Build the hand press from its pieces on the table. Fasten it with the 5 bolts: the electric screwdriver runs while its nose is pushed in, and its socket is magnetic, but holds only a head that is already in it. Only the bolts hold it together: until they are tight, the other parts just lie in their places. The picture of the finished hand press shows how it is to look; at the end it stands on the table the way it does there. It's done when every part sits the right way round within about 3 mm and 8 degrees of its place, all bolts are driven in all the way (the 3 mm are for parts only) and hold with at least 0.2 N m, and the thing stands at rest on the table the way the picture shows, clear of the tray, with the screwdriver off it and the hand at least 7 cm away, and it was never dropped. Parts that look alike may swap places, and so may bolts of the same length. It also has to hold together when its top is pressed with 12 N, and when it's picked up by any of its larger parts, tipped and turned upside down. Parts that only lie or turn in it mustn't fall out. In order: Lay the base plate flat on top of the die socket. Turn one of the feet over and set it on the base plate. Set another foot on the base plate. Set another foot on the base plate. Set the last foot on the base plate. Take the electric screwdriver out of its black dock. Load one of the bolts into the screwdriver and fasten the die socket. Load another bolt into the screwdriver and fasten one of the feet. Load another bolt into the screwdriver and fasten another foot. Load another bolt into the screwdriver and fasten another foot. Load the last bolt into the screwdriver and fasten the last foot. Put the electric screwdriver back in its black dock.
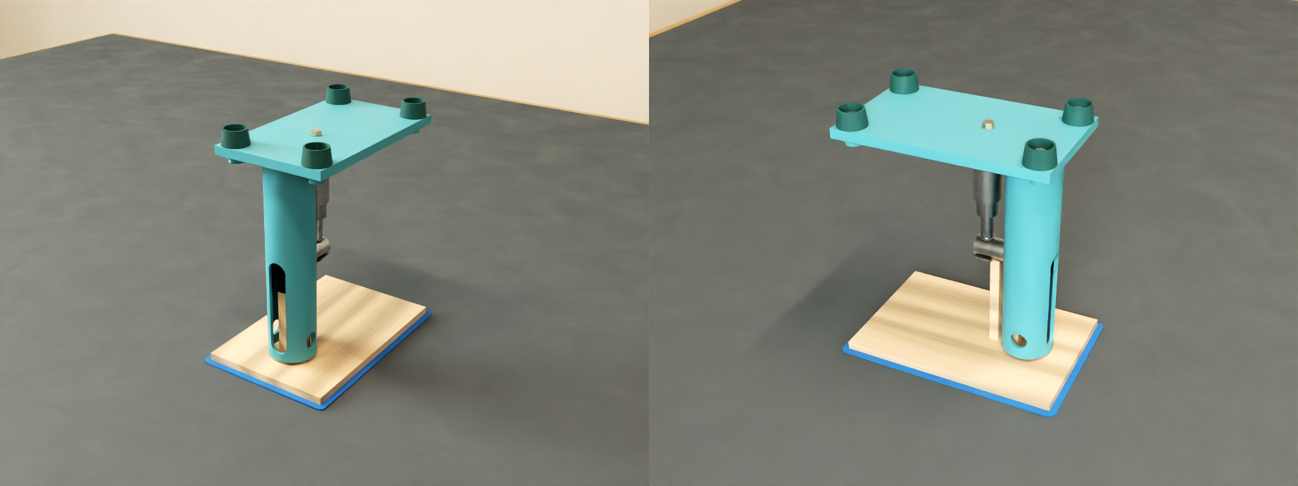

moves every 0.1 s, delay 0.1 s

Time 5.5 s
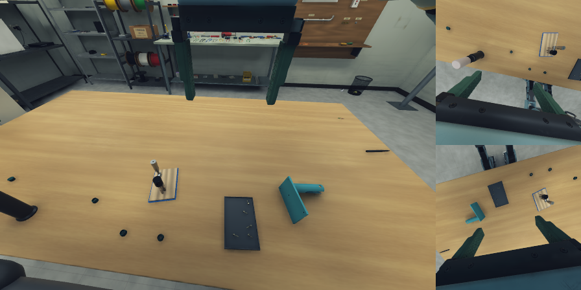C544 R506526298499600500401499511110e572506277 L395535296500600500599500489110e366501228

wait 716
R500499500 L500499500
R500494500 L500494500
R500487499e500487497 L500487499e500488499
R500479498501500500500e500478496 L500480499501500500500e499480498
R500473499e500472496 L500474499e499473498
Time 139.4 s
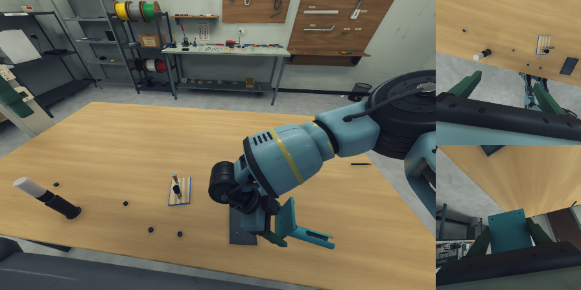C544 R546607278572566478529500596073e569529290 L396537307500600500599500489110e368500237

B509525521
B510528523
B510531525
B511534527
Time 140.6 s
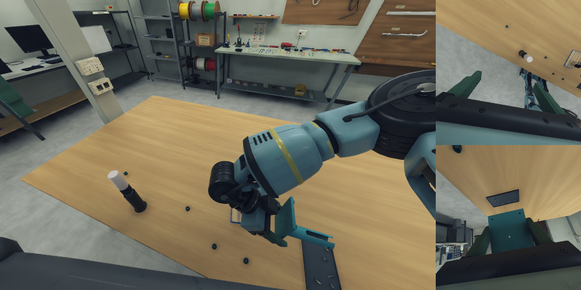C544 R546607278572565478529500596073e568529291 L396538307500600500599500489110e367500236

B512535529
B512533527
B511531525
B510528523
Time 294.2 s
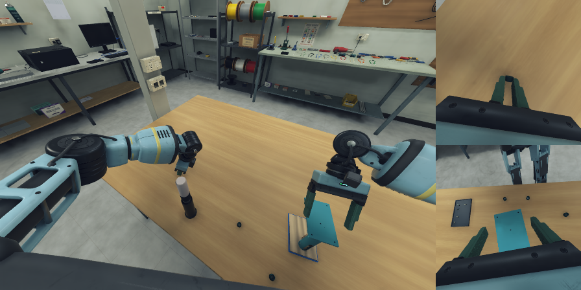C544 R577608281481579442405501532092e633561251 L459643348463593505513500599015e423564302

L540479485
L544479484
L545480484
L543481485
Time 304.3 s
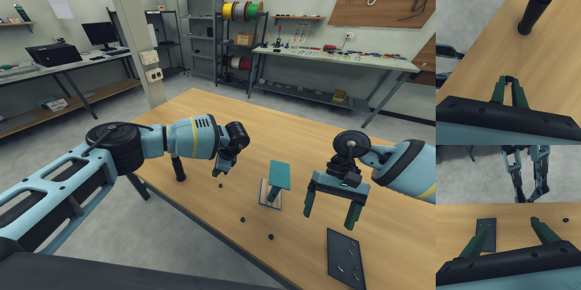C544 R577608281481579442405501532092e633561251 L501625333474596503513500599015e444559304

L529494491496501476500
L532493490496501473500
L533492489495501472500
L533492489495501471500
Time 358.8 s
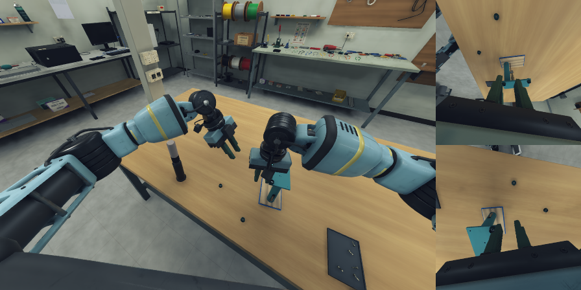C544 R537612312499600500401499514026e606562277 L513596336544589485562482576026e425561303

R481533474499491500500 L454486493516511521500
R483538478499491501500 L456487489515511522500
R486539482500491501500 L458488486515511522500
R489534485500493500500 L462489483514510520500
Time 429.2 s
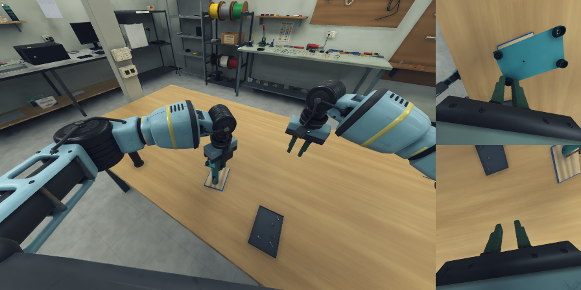C544 R572597337499600500415499553026e615553273 L505614333500600500579500561015e433556304

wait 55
L500500501
L500500502
hold
hold
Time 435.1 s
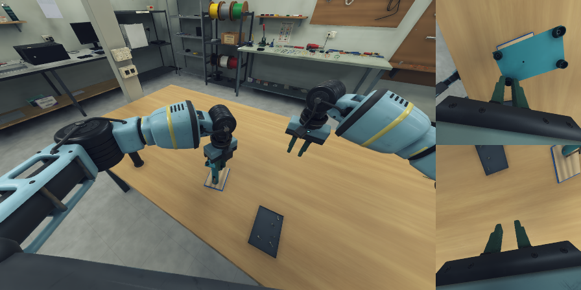C544 R572597337499600500415499553026e615554273 L505614333500600500579500561015e433556304

L501501500
hold
L500502500
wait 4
Le500506499
hold
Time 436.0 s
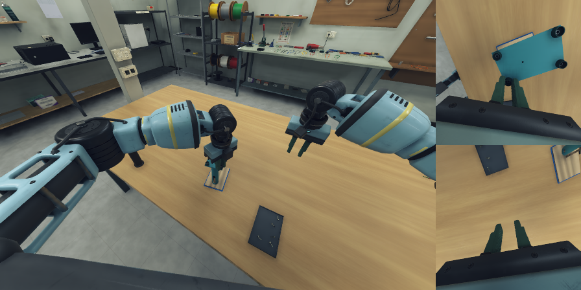C544 R572597337499600500415499553026e615553273 L505614333500600500579500561015e433557304

hold
hold
hold
hold
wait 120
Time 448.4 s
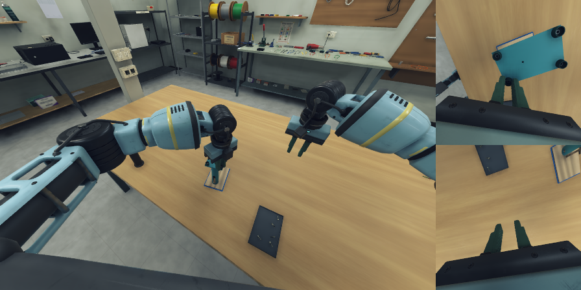C544 R572598337499600500415499553026e615554273 L505614333500600500579500561015e433558304

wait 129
L500501500500500500514
L500501500500500500511
hold
hold
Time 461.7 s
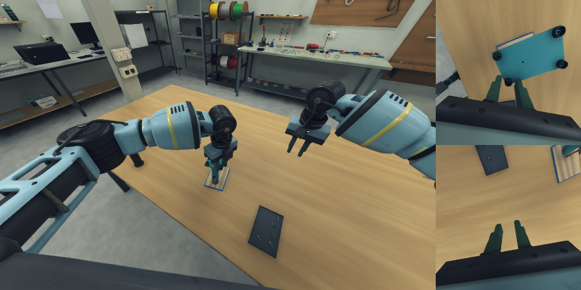C544 R572598337499600500415499553026e615554273 L505614333500600500579500561026e433558304

hold
L500498500
L500496501
L497492502500499500500
L492489502500498500500
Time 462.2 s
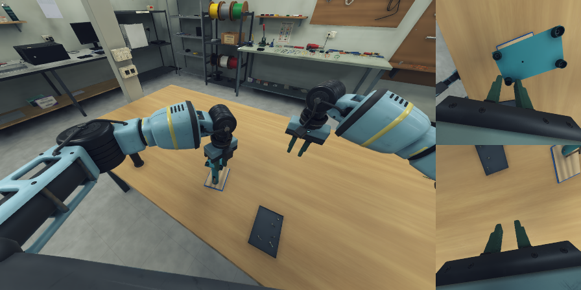C544 R572598337499600500415499553026e615554273 L505613333500600500579500562026e433557304

L485487504500496500500
L478486506500494500522
L471485508500493500500
L464485511500491500534
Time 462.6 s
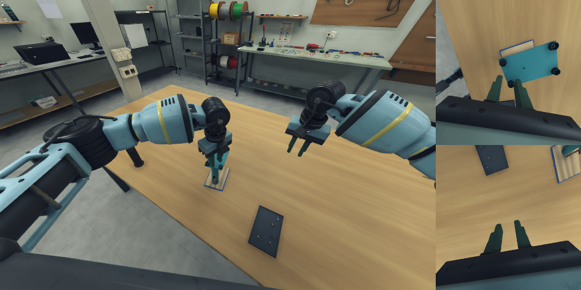C544 R572598337499600500415499553026e615554273 L497607335500600500574500567036e425554304

L457487513500489500500
L452489514500487500500
L450488514500487500500
L450487515499487500500
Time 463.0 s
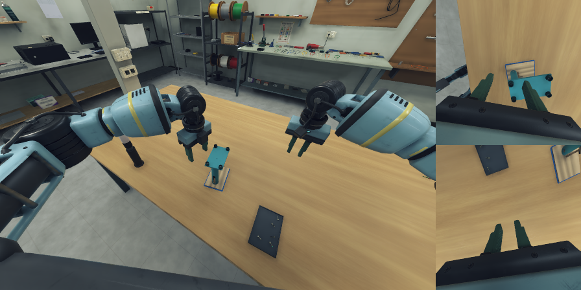C544 R572598337499600500415499553026e615554273 L478602341501600501562499579062e410551300

L451488516499487501500
L451489517500487501500
L451489517500487500500
L451489517500487500500
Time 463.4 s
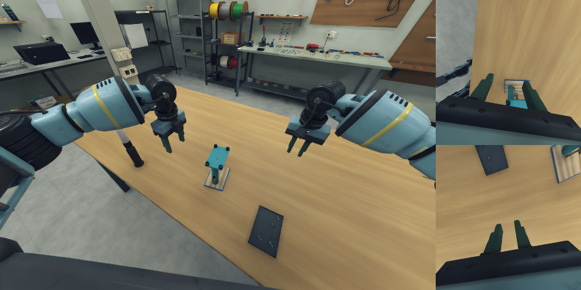C544 R572598337499600500415499553026e615554273 L456596348500600500545500589062e399549295

L453489516500488500500
L453488516500487500500
L452489516500487501500
L452490515500487501500
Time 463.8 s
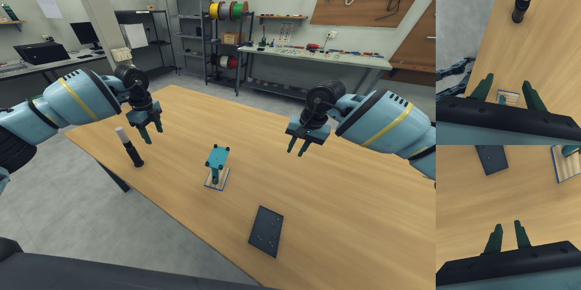C544 R572598337499600500415499553026e615554273 L435591355501600500526500596062e392546292

L451490515500487500500
L452488515501488500500
L455489514501488501500
L460490512500489501500
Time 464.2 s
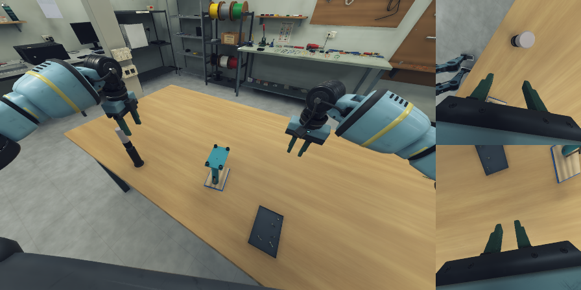C544 R572598337499600500415499553026e615554273 L414586362501600500508500600062e390544290

L467492510500491501500
L474493508500494500500
L482496506500496500500
L490498504500497501500
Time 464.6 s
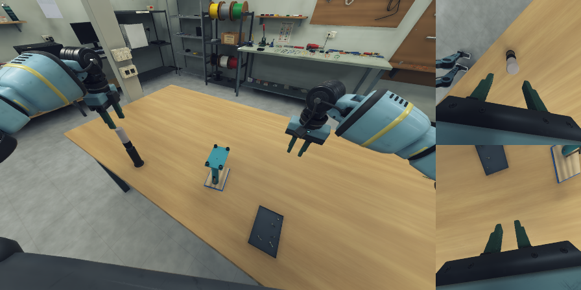C544 R572598337499600500415499553026e615554273 L401583366501600500496500600062e392542291

L496500502
L499500501
hold
hold
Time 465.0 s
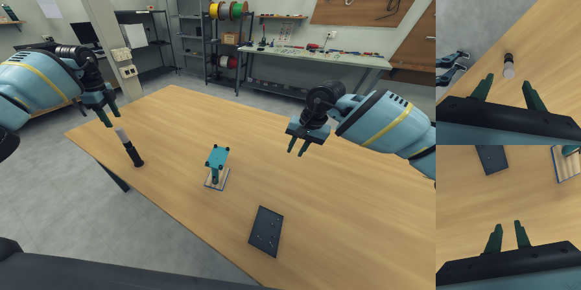C544 R572598337499600500415499553026e615554273 L399583367499600500494500600062e392541292

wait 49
L500501500
L500505500
L500511500
L499519500501500499500
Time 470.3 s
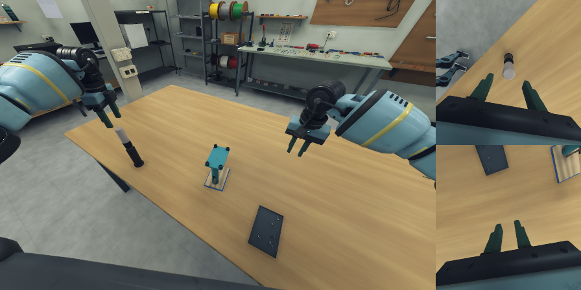C544 R572598337499600500415499553026e615554273 L399585367499600500494500600062e392542291

L499528500
L499536500
L500539501
L500538500
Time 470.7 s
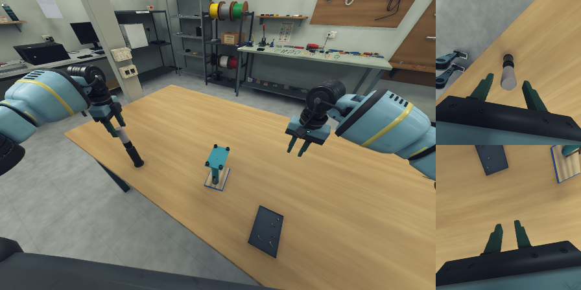C544 R572598337499600500415499553026e615554273 L399600367500600501494499600062e391549290

L500533500
L500525500
L500517500
L500510500
